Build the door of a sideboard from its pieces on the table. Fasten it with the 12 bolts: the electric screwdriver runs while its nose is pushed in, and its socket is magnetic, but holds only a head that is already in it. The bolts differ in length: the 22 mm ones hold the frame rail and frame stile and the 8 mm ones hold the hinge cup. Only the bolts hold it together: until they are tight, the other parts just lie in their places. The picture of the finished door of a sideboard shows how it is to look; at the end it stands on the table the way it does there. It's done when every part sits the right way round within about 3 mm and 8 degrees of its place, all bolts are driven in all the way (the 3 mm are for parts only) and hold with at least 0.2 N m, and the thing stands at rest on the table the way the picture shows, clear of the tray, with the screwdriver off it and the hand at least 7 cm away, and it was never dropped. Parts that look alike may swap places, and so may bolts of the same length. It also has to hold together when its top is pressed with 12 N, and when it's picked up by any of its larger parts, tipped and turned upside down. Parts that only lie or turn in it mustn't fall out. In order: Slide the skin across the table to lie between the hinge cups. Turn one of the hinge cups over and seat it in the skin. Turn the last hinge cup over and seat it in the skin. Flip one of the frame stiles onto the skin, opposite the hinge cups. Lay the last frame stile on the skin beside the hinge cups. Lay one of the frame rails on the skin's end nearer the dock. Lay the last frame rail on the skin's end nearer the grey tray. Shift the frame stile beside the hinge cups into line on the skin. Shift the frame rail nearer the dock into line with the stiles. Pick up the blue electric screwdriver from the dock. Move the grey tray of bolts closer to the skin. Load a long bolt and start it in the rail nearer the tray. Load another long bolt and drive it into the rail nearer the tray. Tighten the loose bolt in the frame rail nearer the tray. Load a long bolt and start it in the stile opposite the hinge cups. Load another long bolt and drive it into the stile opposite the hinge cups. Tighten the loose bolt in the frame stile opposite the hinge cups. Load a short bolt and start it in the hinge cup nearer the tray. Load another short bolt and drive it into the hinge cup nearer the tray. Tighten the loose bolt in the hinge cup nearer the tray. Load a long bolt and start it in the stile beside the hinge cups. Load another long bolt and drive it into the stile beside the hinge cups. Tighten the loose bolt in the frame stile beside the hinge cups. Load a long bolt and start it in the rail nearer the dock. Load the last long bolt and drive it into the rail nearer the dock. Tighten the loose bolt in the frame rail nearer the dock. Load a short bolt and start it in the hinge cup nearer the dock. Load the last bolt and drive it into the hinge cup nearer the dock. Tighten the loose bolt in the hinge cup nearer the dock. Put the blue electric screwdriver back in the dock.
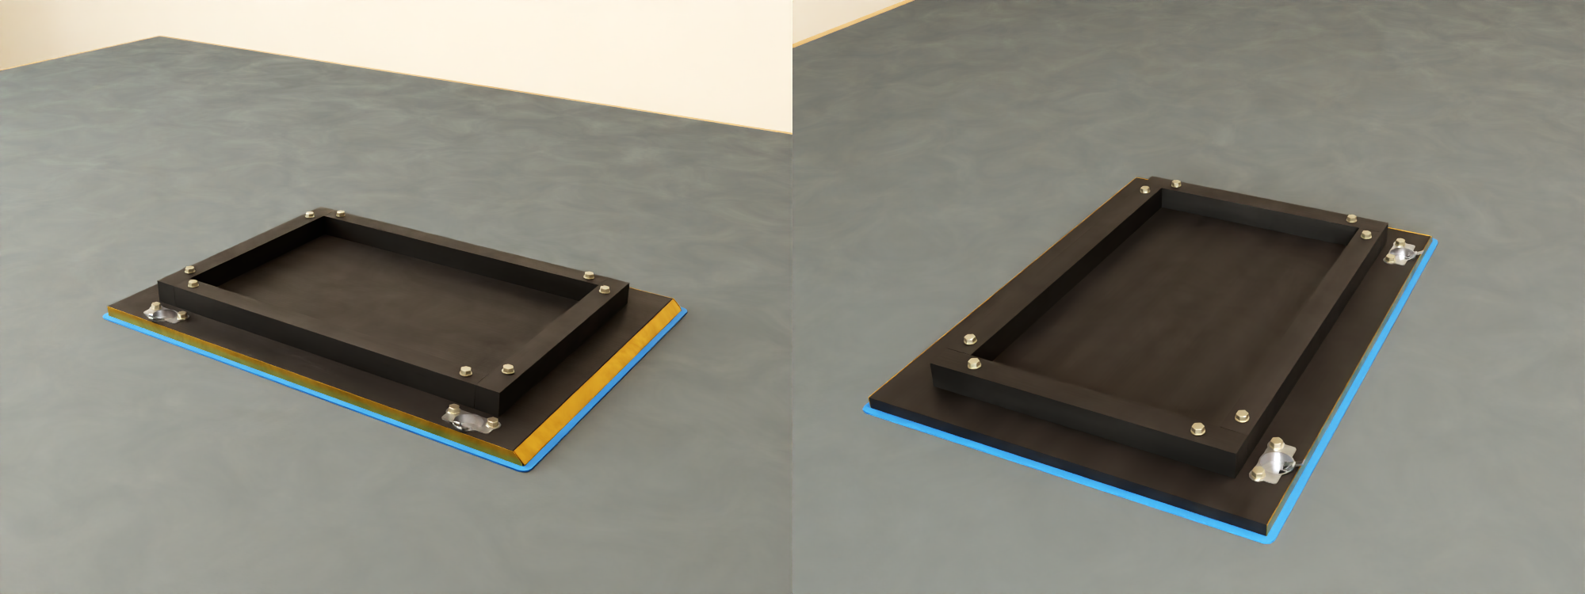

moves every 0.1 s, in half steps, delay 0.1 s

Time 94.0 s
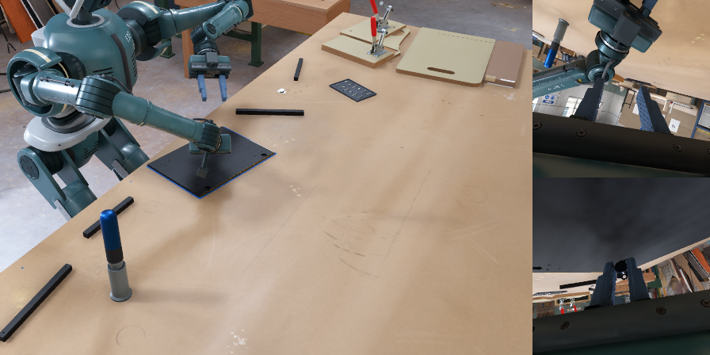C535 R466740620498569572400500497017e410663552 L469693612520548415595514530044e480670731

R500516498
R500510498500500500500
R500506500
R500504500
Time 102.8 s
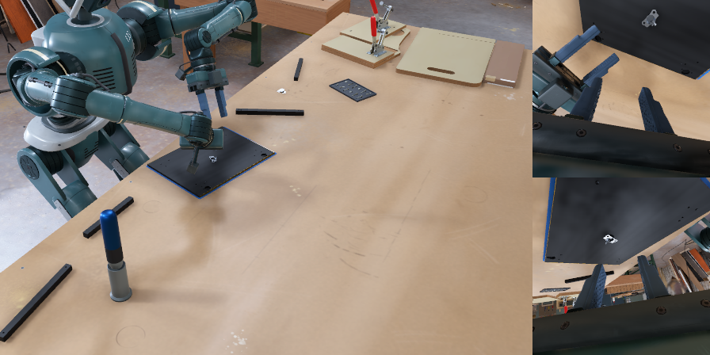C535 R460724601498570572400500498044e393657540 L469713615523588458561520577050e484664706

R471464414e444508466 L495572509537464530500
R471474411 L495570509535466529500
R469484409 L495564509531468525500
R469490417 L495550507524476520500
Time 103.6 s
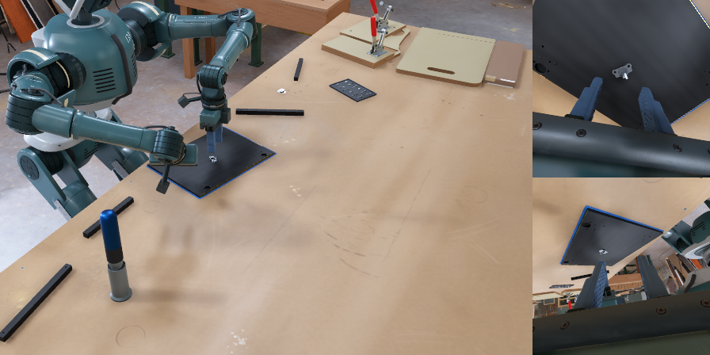C535 R448716568498570572400500498044e376661531 L468734618501600500523500597050e484670691

R497500492 L500502500500500500500
hold
hold
hold
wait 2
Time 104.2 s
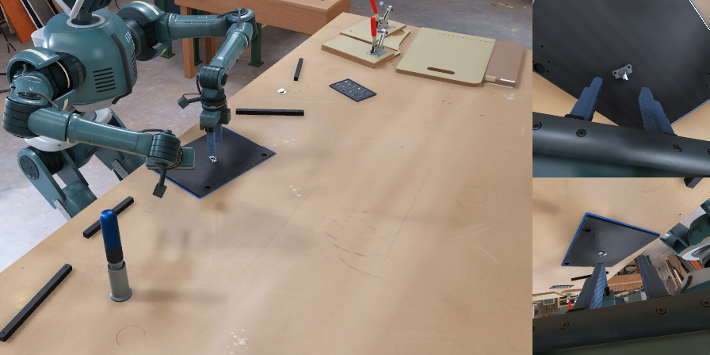C535 R448716566498570572400500497044e375661531 L468734618501600500523500597050e484670691

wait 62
L500500500500498500492
L500502502500492500500
L498506502500482500500
L496510500500470500500
L494512501500458500500
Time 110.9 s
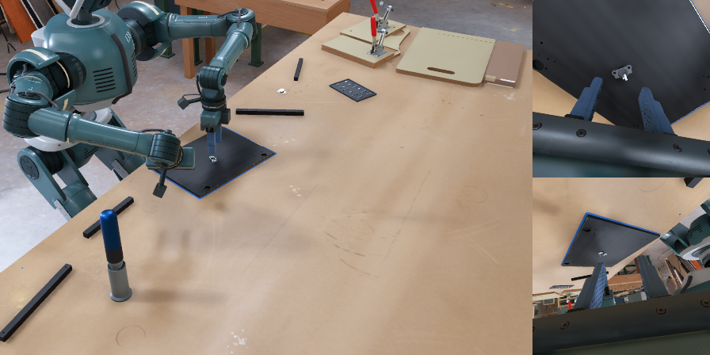C535 R448716566498570572400500497044e375661531 L467735619501600500513500599050e484671691

L494514501500448500500
L494518501500446500500
L494522501500452500500
L496524500500462500500
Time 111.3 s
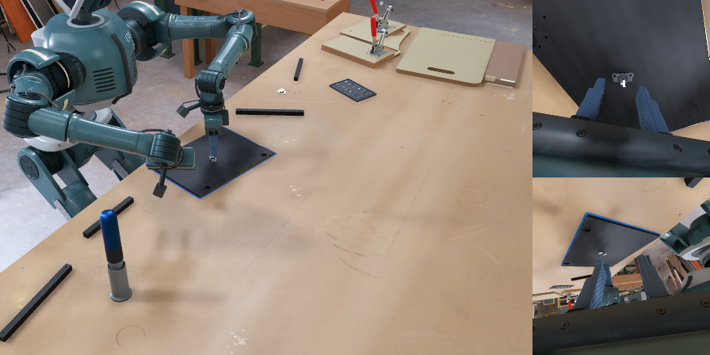C535 R448716566498570572400500497044e375661531 L466739619501600500476500597042e484672690

L496524500500474500500
L498524500500484500500
L498522500
L500520500
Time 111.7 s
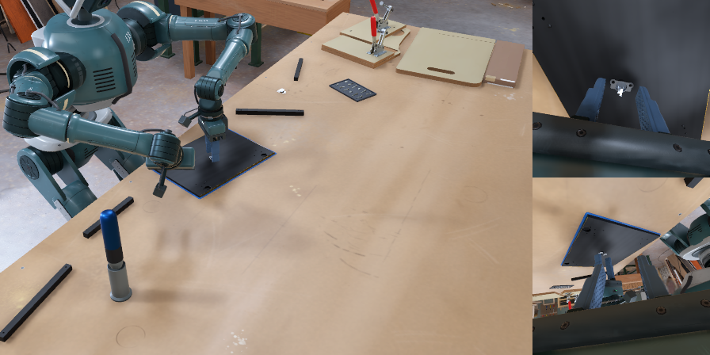C535 R448716566498570572400500497044e375661531 L465744619501600500460500591042e484675690

L500514500
L500510500
L500506500
L500504500
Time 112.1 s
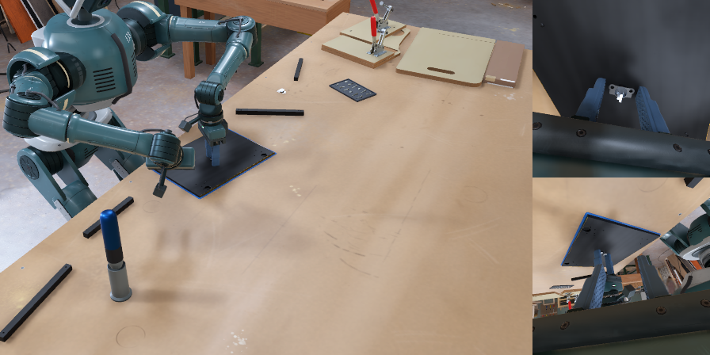C535 R448716566498570572400500497044e375661531 L465746619501600500460500592042e484676689

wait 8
L500502500
L500498500
L500494500
L500492500
hold
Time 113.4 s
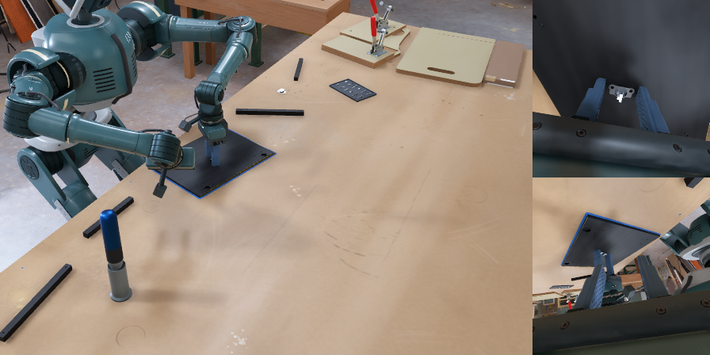C535 R448716566498570572400500497044e375661531 L465746619501600500460500592042e484675689

hold
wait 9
L500502500
hold
hold
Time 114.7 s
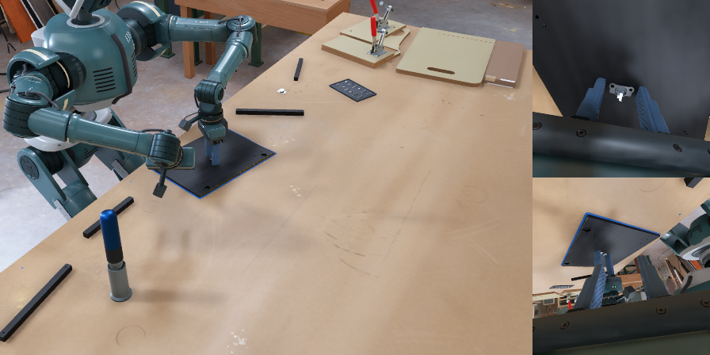C535 R448716566498570572400500497044e375661531 L465746619501600500460500592042e484675689

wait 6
L500500500500500500460
L500500500500500500460
L500500500500500500462
hold
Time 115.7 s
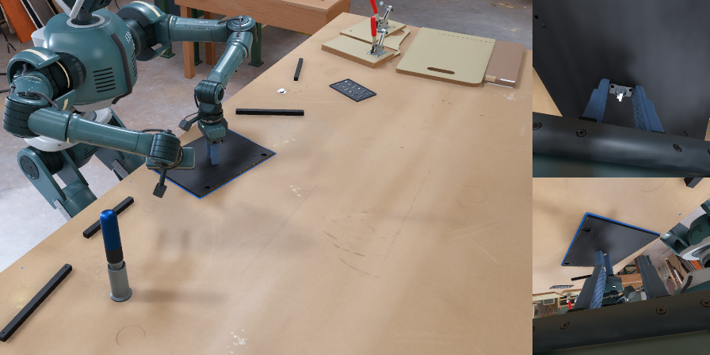C535 R448716566498570572400500497044e375661531 L465746619501600500460500592031e484675689

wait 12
L500496500
L500490500
L504480502500502500500
L508470501500506500500
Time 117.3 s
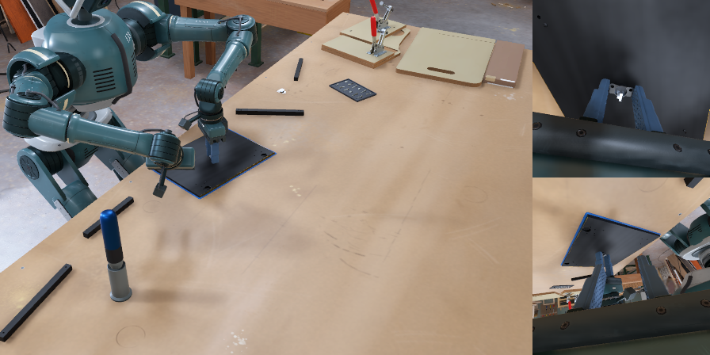C535 R448716566498570572400500497044e375661531 L466743619501600500460500592031e484674690

L519464504500514500500
L531464507500526500500
L545468509500538500500
L557474510500548500500
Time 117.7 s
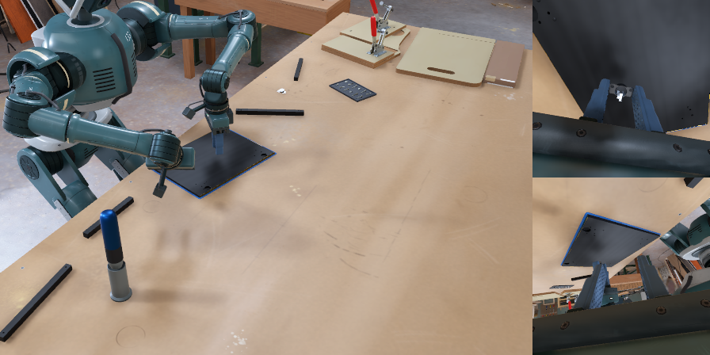C535 R448716566498570572400500497044e375661531 L472736620501600500478500598031e485671693

L564484514500554500500
L566492515500558500500
L568498515500558500500
L568504513500558500500
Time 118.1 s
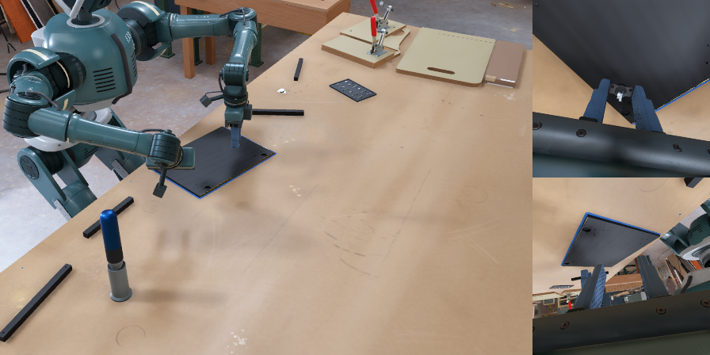C535 R448716566498570572400500497044e375661531 L486734623500600500519500598031e485672698

L566510513500558500500e501504508
L564518514500556498500
L558522512500548498500
L545524509500538500500
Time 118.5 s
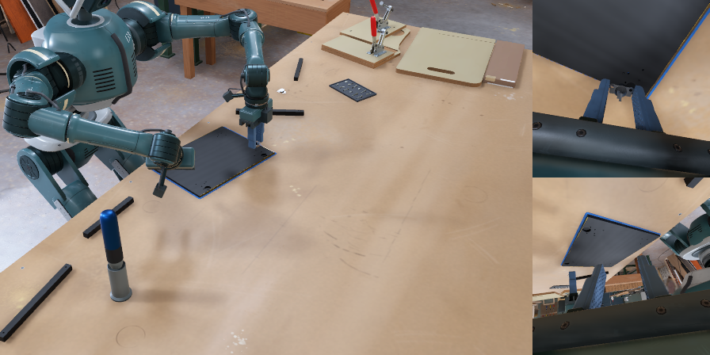C535 R448716566498570572400500497044e375661531 L500737626500600500556500583031e485674699

L529522505500526500500
L514518503500514498500
L506512501500506498500
hold
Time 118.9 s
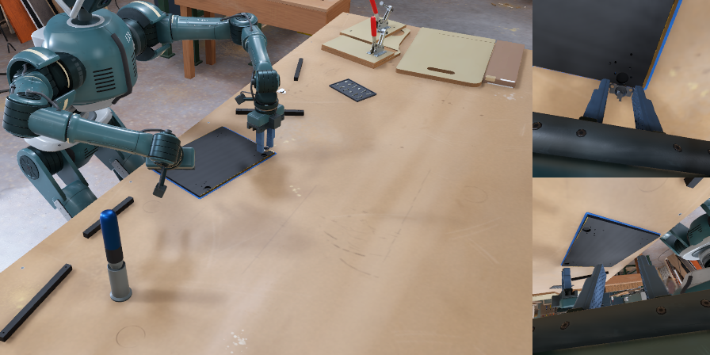C535 R448716566498570572400500497044e375661531 L504741627501600500566500575031e486677699

hold
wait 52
L500500500502500502500
L494506503507502509500
L491514507514502517500
